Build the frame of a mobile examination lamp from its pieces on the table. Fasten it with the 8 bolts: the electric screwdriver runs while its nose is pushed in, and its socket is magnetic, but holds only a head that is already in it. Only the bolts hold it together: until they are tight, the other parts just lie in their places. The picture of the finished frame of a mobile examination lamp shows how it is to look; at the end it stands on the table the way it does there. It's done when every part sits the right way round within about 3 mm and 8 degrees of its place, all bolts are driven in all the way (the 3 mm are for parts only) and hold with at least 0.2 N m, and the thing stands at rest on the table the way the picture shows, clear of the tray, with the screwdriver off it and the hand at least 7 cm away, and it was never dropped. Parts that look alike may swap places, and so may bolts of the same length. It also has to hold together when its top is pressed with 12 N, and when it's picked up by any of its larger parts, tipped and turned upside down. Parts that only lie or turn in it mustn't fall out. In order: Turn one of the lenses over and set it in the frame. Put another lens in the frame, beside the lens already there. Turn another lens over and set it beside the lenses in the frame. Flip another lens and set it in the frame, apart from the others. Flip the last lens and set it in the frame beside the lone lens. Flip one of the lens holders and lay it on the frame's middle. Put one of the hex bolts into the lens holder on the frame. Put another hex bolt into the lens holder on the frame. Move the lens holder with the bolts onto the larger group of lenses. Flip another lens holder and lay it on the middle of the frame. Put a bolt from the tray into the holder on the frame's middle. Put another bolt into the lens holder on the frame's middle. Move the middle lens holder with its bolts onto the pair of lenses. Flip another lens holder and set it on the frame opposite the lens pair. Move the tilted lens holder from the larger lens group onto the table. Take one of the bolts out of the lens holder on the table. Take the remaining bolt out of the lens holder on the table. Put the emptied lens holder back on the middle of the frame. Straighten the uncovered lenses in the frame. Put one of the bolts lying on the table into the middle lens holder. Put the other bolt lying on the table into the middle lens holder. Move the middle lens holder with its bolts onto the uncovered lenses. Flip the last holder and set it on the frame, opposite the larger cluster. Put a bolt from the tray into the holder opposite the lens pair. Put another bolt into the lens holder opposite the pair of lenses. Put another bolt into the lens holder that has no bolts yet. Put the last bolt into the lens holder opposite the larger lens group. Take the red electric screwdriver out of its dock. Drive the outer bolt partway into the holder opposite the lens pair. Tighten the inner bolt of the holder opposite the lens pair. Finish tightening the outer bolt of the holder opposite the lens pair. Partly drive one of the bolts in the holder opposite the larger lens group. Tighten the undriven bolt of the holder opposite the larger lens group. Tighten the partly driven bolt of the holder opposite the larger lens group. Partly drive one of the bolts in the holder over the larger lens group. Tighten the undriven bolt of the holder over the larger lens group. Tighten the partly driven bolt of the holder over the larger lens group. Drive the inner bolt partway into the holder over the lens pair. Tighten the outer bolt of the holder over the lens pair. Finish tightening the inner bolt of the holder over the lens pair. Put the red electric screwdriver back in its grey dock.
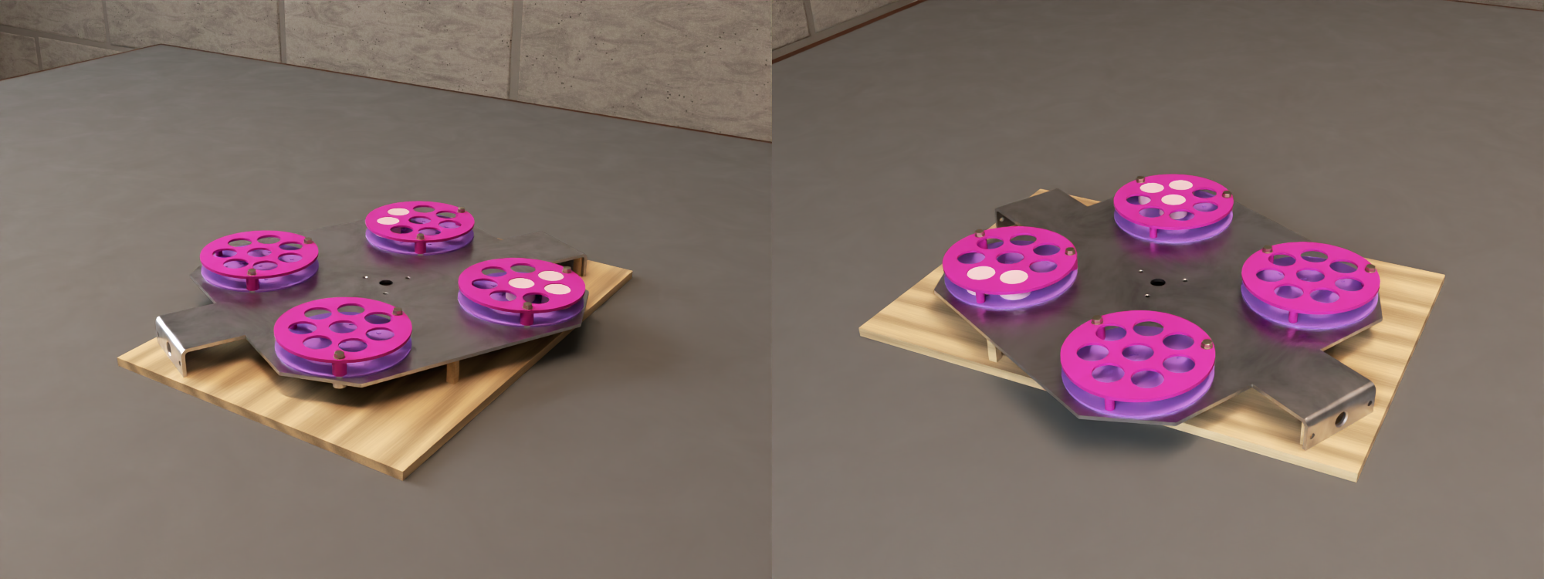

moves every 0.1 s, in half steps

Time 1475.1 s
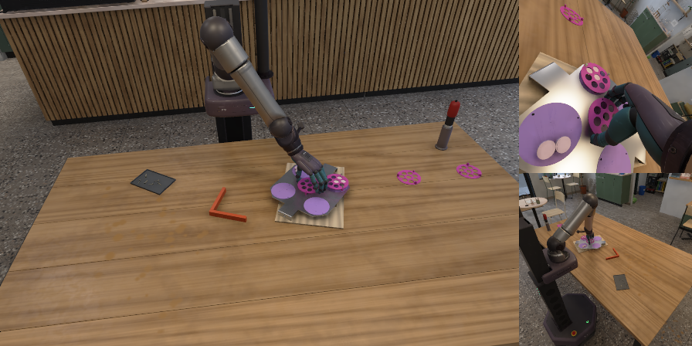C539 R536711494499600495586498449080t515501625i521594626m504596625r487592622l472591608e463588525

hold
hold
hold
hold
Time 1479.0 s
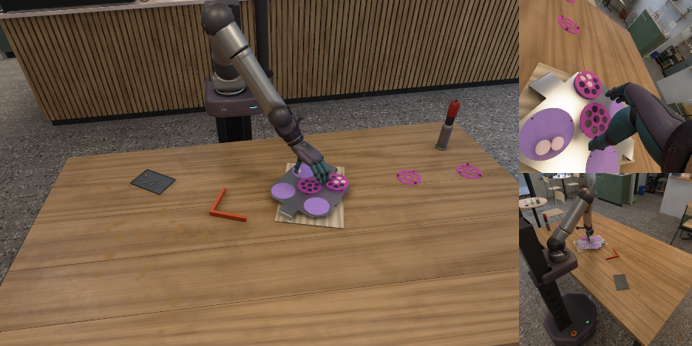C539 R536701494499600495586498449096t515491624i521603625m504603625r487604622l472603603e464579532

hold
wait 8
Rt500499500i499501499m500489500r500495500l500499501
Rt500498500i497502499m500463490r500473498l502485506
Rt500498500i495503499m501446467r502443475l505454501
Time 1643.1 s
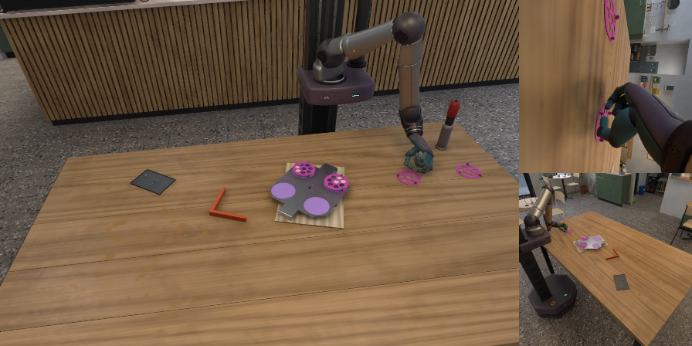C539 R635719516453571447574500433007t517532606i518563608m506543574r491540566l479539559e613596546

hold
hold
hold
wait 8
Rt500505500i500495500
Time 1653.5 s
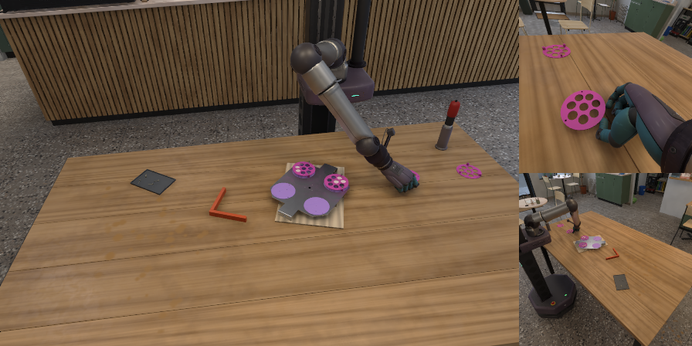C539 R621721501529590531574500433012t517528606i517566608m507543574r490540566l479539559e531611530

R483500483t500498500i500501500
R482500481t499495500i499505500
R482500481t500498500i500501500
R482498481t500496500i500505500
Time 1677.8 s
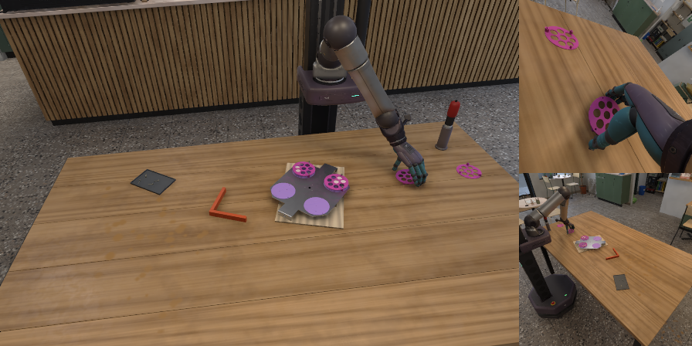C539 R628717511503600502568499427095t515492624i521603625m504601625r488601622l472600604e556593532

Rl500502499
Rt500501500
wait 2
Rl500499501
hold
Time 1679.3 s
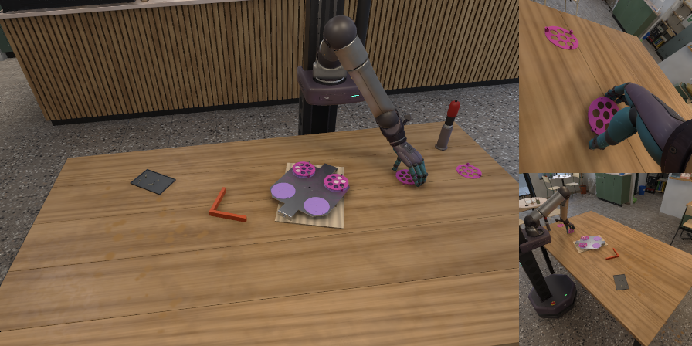C539 R628717511503600502568499427094t515493624i521602625m504601625r488602622l472601604e556593532

hold
hold
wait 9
Rt500504500i500496500m500496500r500497500l500499500
Rt500507500i500489500m500489500r500489500l501492504
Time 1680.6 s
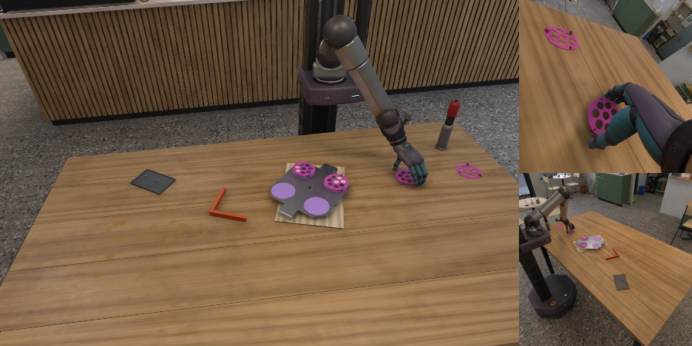C539 R628717511503600502568499427092t515494624i521600625m504601625r488601622l472600604e556592532

Ri500494500m500494500l501494503
Rt500506500i500495500m500495500r500496500l500494503
Rt500506501i500499500m500499500r500497500l500496502
Rt500509501i500496501m500498500
Ri500497501
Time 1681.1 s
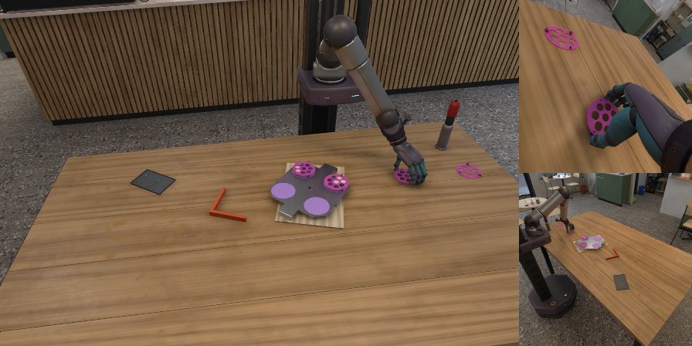C539 R628717511503600502568499427081t515499624i521593625m504595625r487591622l472591608e556592532

Rt500510501i500495501m500496500r500500499l500498501
Rt499509501
Rr500499500
Rr500498501
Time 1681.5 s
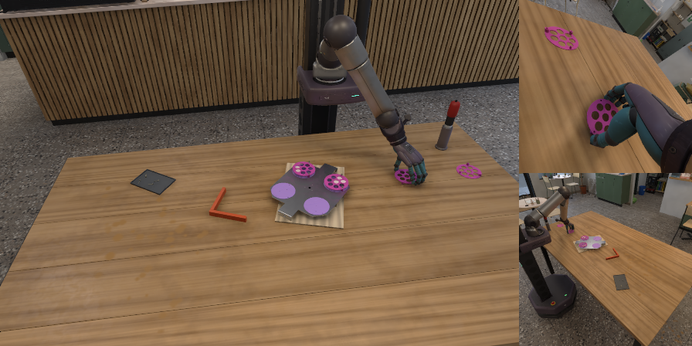C539 R628717511503600502568499427080t515499624i521593626m504595625r487591621l472589609e556592532

hold
hold
Rr500499500
hold
hold
hold
hold
hold
hold
hold
hold
hold
Rr501499500
hold
hold
hold
hold
Rr500499500
Rt500509501
Rm501496500
hold
hold
Ri499496500
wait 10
Rt501509500
Rm500496500
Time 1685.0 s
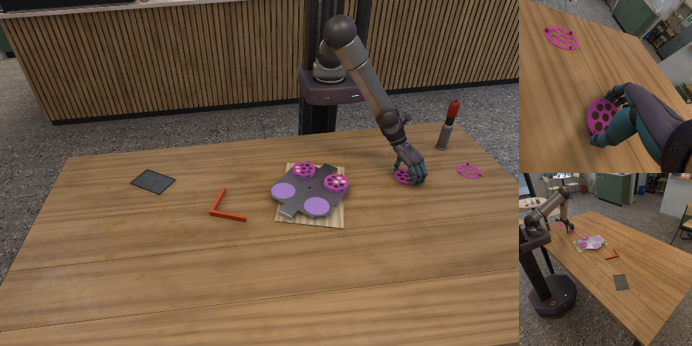C539 R628717511503600502568499427080t515499624i520593625m504595625r488591622l472589609e556592532

hold
Rt500509501
hold
Ri500496500
hold
Rt499509501
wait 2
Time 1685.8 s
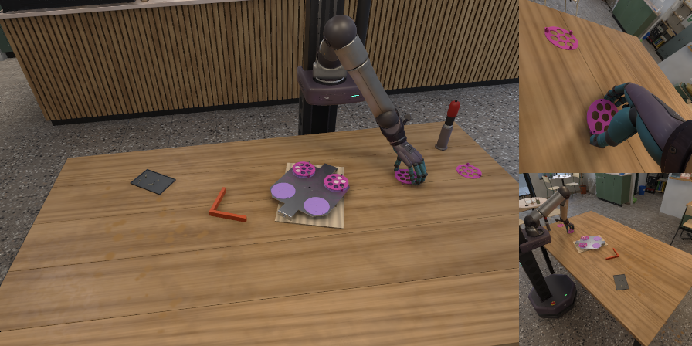C539 R628717511503600502568499427080t515499624i521593625m504595625r488591622l472589609e556592532

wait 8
R500494503
R498490501
R497482500e496486508
R492474496500502500500
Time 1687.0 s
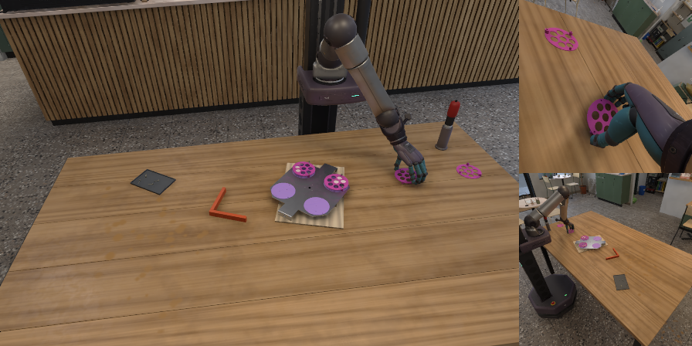C539 R628716510503600502568499427080t515499624i521593625m504595625r488591622l472589609e556591533

R483464487500506500500
R475456476500512500500
R460454462500518500500
R448454449500524500500
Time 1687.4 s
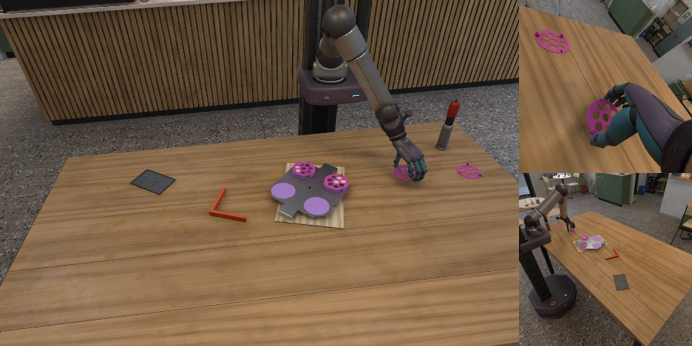C539 R625710507503600501564499423080t515499624i521593625m504595625r488591622l472589609e555585537

R434460439500528500500
R425464431498532501500
R418470431500534500500
R412474430500536500500e482476523
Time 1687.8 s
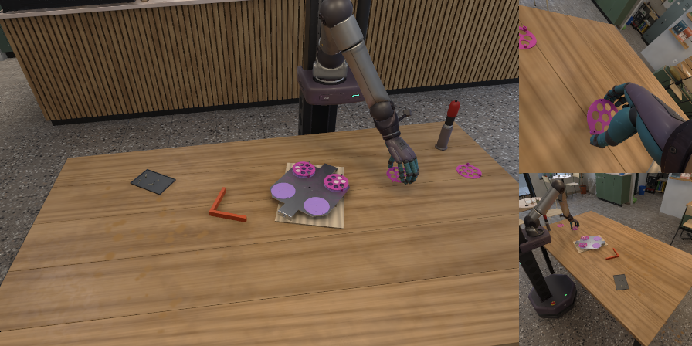C539 R614704497503600501551499414080t515499624i521593625m504595625r488591622l472589609e553579542

R410478434500536500500
R407480436498534501500
R404484439498534501500t500509501
R399484442498534501500
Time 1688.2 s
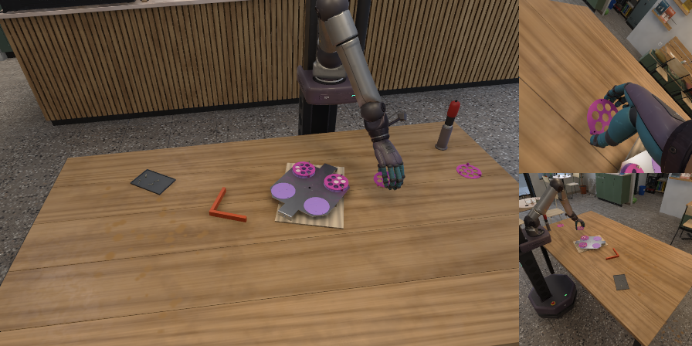C539 R600701487503600500534499406080t515499624i521593625m504595625r488591622l472589609e550576545

R396488445500536500500
R392492450500536500500
R392494453500536500500
R392496457498534501500
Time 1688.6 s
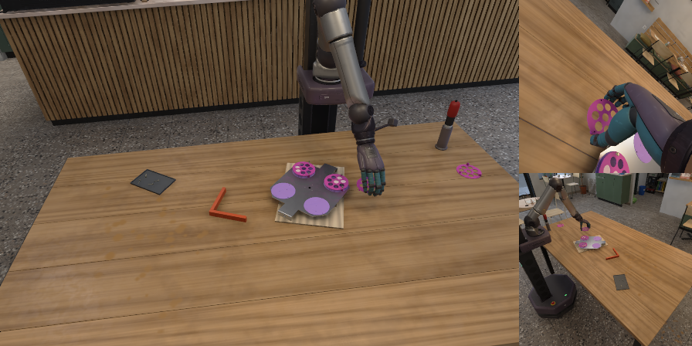C539 R583700478503600500515499401080t515499624i521593625m504595625r488591622l472589609e549575547

R390498461498534501500
R388500465498534501500e483504500
R386504469500534500500
R387508473500534500500
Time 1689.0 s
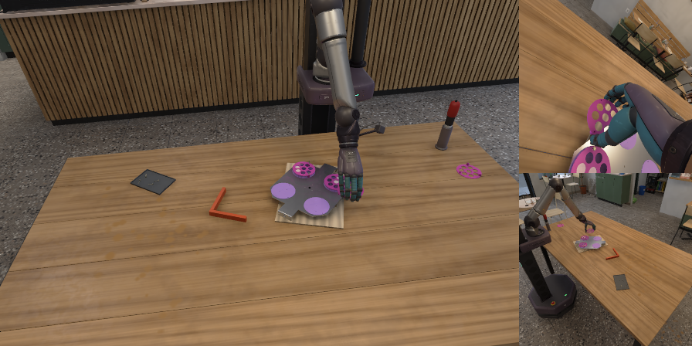C539 R566700472503600498497499400080t515499624i521593625m504595625r488591622l472589609e546575547

R388514478500532500500
R391518483498532501500
R403518486498526501500i500496501
R420514489498522501500e479518491
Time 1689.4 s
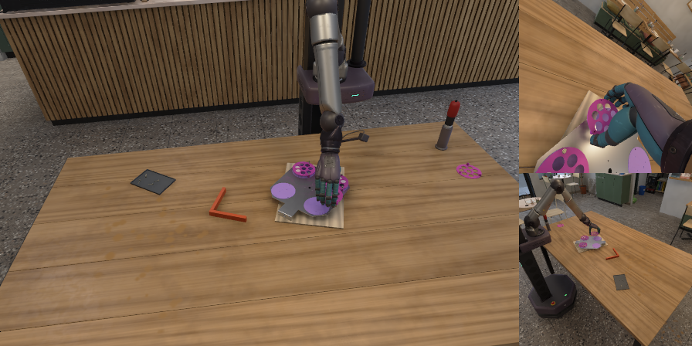C539 R549702469503600498480498402080t515499624i521593625m504595625r488591622l472589609e543577546

R441512493500516500500
R460508497500512500500
hold
hold
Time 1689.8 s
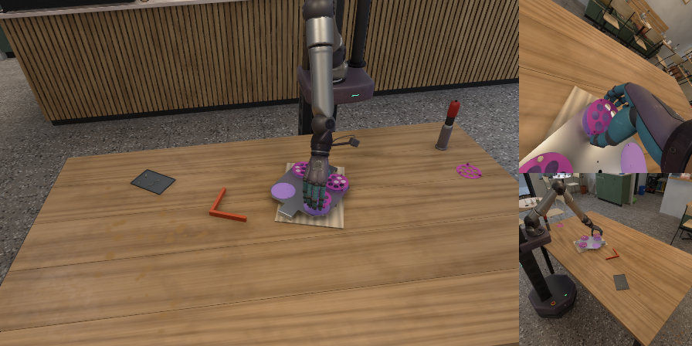C539 R541704468503600498472499404080t515499624i521593626m504595625r488591622l472589609e541579545

hold
R498498501
hold
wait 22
Rt501508500
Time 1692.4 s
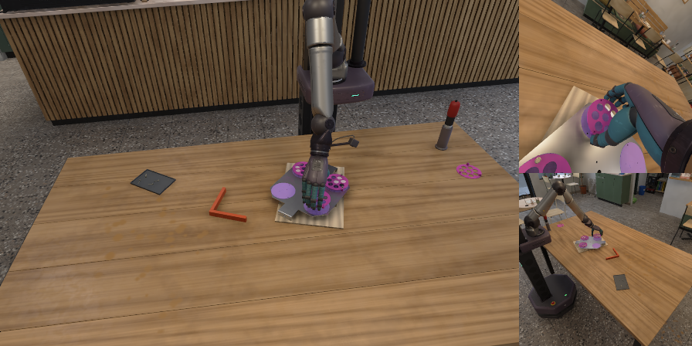C539 R540704468503600498472498404080t515499624i521593626m504595625r488591622l472589609e541579545

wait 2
Rt500508501
hold
Rt499508501
hold
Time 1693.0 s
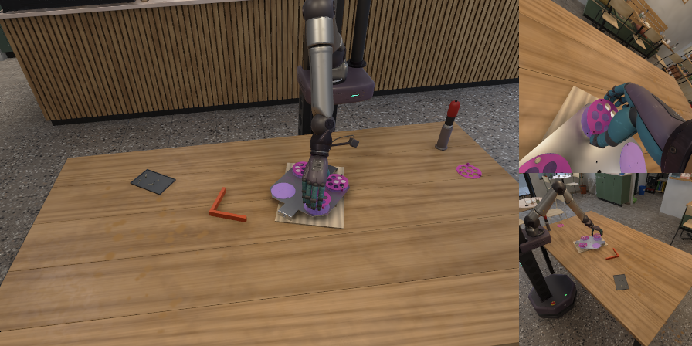C539 R540704468503600498472498404080t516499624i521593626m504595625r488591622l472589609e541579545

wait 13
R500500503
R500504503501500502500
R498512501501500504500
R500520500
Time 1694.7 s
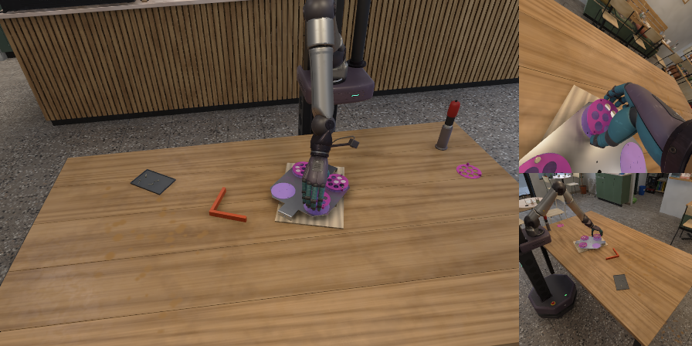C539 R540705468501600498472498404080t515499624i521593626m504595625r488591622l472589609e542579544

R498524501501500504500
R498522501e491518487
R498518501
hold
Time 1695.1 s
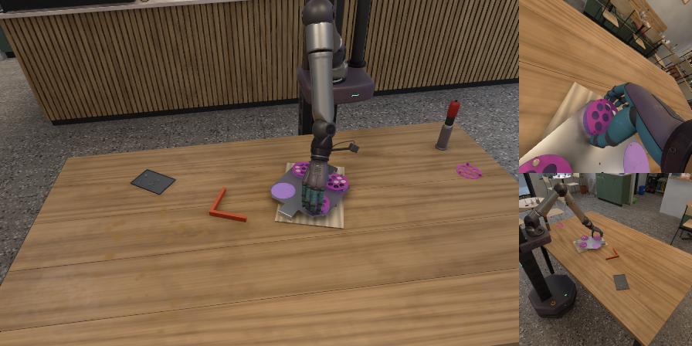C539 R540709468500600498472498404080t515499624i521593626m504595625r488591622l472589609e541582542

R501508502
hold
hold
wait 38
Rt499509501
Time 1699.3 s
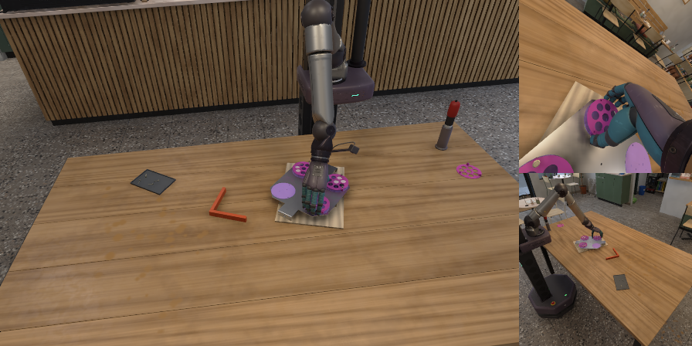C539 R540710468500600498472498404080t515499624i521593626m504595625r488591622l472589609e540583542

R500498503
hold
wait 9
Rt500508500
hold
